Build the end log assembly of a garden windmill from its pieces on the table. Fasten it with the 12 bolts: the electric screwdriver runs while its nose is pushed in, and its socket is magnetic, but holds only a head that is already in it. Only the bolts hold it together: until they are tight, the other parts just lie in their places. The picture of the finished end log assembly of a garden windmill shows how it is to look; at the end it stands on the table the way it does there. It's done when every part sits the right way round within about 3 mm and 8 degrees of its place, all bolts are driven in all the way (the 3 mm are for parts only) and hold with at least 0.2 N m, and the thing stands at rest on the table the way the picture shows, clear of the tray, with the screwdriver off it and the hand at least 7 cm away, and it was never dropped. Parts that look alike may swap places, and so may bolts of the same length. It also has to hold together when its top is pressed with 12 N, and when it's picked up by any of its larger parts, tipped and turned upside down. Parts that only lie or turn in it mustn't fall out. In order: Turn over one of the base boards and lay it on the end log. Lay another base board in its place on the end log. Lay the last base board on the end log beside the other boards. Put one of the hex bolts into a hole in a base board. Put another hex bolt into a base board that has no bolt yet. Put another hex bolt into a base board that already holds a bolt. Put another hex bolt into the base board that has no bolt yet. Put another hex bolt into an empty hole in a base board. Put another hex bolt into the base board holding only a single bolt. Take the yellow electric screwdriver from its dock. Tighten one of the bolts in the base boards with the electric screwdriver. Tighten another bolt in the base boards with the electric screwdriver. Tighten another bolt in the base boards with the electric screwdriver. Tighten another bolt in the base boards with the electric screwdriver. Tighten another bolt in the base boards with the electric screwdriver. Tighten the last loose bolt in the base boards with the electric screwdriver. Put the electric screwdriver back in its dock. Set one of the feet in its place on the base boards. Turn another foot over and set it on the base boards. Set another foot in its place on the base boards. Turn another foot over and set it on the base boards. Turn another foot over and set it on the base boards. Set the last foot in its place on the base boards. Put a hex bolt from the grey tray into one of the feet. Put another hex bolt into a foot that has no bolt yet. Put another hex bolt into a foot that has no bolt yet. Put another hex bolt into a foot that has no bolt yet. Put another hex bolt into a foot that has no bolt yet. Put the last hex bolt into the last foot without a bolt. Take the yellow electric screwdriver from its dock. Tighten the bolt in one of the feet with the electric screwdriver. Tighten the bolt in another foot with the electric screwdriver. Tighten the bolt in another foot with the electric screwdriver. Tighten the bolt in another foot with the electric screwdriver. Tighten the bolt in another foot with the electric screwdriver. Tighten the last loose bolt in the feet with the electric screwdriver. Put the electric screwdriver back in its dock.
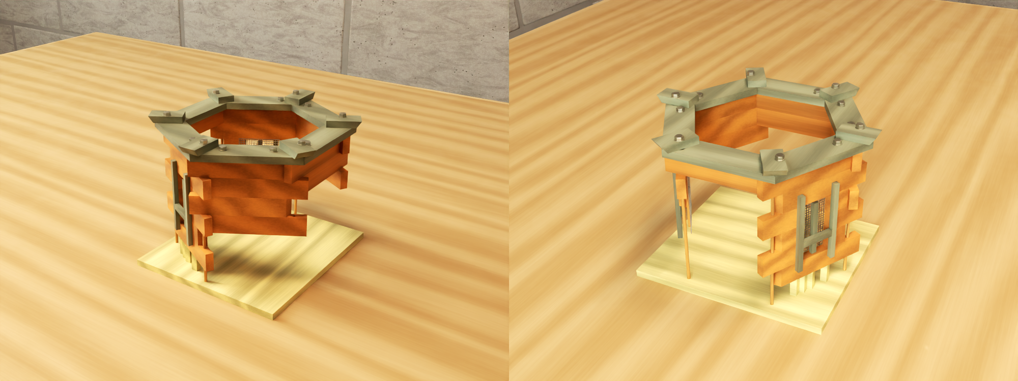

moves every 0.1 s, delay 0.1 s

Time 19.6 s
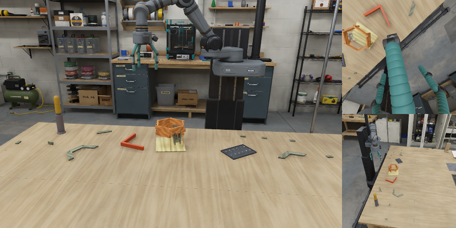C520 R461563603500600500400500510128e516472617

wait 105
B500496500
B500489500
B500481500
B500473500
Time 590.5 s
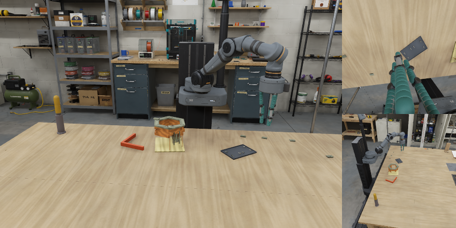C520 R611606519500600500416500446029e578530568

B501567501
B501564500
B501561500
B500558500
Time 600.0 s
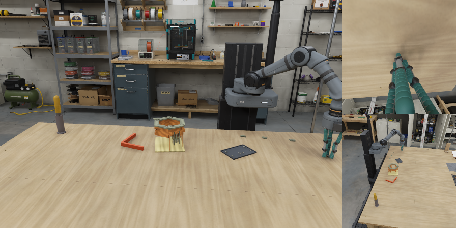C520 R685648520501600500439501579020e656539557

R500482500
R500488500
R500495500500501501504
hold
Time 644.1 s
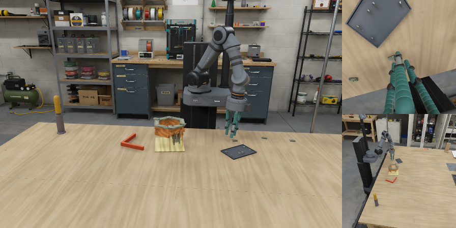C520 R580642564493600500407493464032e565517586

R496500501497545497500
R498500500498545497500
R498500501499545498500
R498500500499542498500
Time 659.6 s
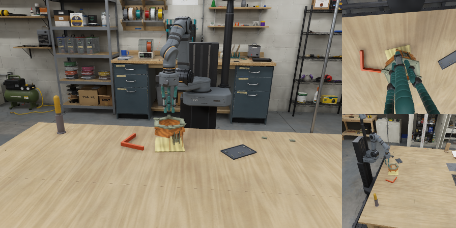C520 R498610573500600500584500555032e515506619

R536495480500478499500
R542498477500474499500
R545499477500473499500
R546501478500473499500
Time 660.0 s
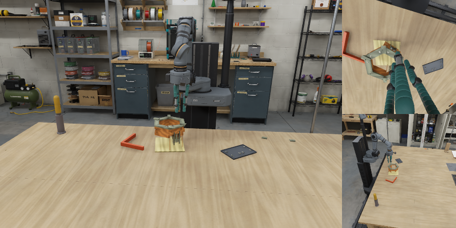C520 R513608565500600501561499579032e520506616

R547502480499473499500
R547502482499473499500
R547503484499473499500
R547508486499473499500
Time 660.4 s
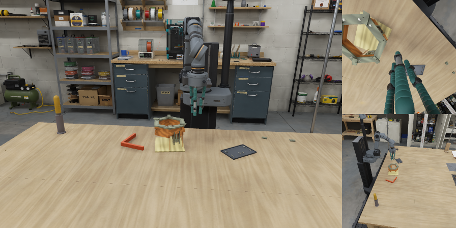C520 R534608556500600501524499597032e527506608

R547513488499473499500
R547516491500473499500
R547516494500473499500e521507480
R547516496499473499500
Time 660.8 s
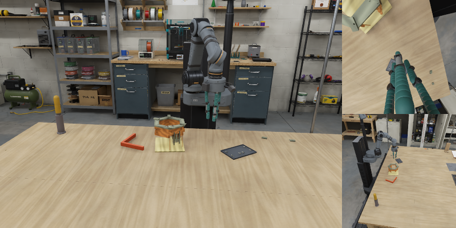C520 R554614551500600501483499599032e537508598

R546517498499473498500
R546517501499473498500
R546517503499473499500
R546518504500473499500
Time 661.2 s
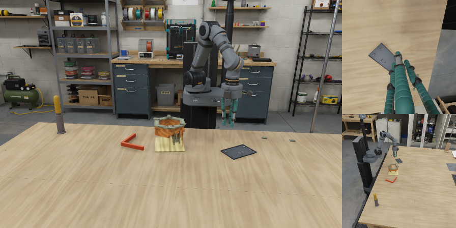C520 R575622550500600501445500583032e548512590

R546518506500473499500
R545518508499473499500
R544518511499473499500
R545518514500473499500
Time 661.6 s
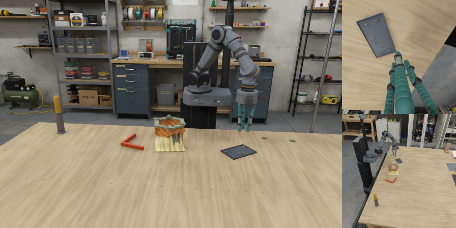C520 R595630553500600500416500554032e563516585

R545517515500474499500
R543517517499474499500
R538515519499476499500
R532513517500480499500
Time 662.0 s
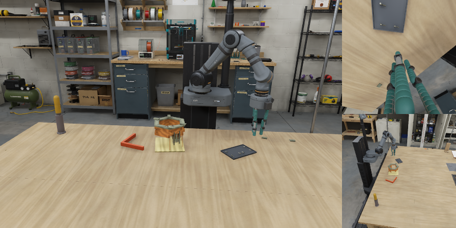C520 R614638560500600500401500517032e578522585

R525511513500484499500
R517508510500488499500
R511504507500492499500
R505502503
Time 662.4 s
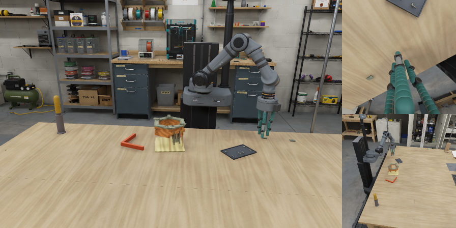C520 R624642565500600500400500494032e588525587

hold
R500500500500500500500
hold
hold
hold
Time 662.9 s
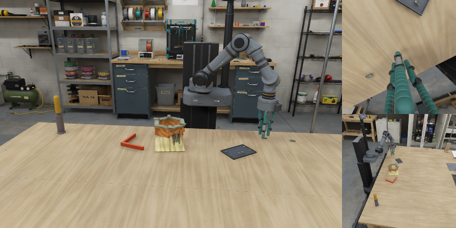C520 R625642566501600500400501492032e589526587

hold
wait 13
R500500500500497500500
R500500501500489500500
R500501503500479500500
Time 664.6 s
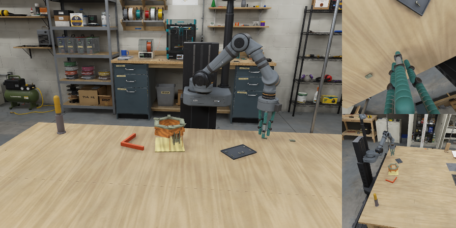C520 R625642566501600500401501489032e589526587

R500501504500471500500
R500502504500465500500
R500502504500461500500
R501502505500459500500
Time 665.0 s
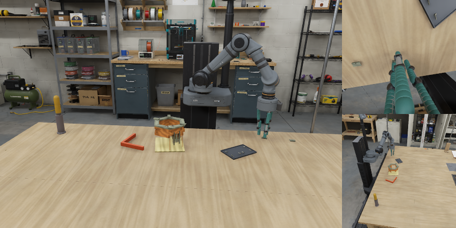C520 R625643568501600500416500445032e589526588

R501501505500458500500
R500501504500457500500
R500502504500457500500
R500502504500458501500
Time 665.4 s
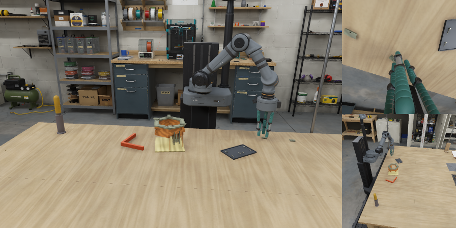C520 R625643570501600500466500406032e589526589

R500502504500458501500
R501502505500458500500
R500502505500458500500
R500502504500457500500
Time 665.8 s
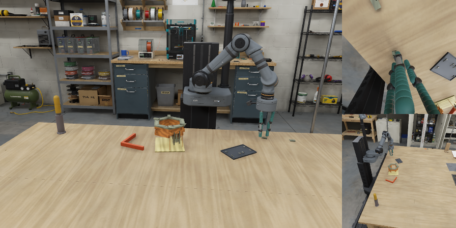C520 R625644572500600500529500404032e590526589

R500502504500458500500
R500502504500460500500
R500502504500464500500
R500503504500470501500
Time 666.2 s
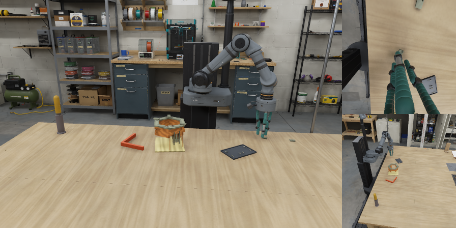C520 R625645573501600500579499439032e590526590

R500507503500480501500
R501509502500489500500
R500506501
hold
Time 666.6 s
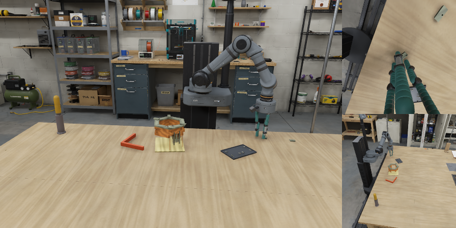C520 R625648575500600500592500462032e592528590

R500500500500500500500
hold
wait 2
R500501500
R500502500
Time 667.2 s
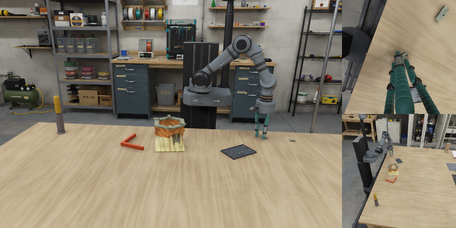C520 R625648575500600500593500462032e592528590

R500503499
hold
R500502500
R500503500
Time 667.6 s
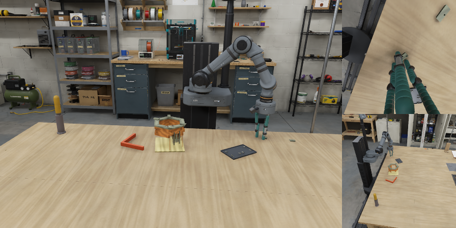C520 R625649574500600500593500462032e592529590

R500500500
hold
hold
hold
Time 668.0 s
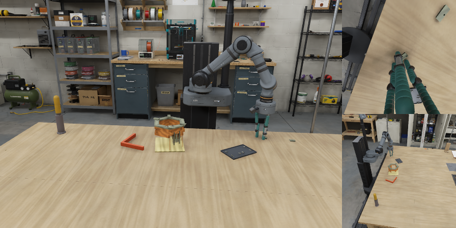C520 R625649574500600500592500462032e592529590

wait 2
R500500500500500500490
R500500500500500500490
R500500500500500500490
R500500500500500500491
hold
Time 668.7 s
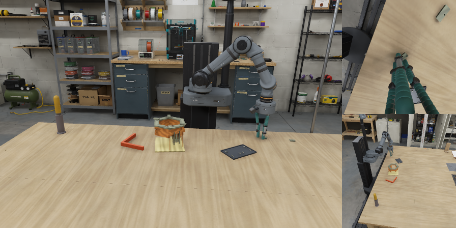C520 R625649574500600500592500462022e592529590

hold
hold
hold
R500500500500500500506
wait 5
R499493499501500501500
R497484498501499503500
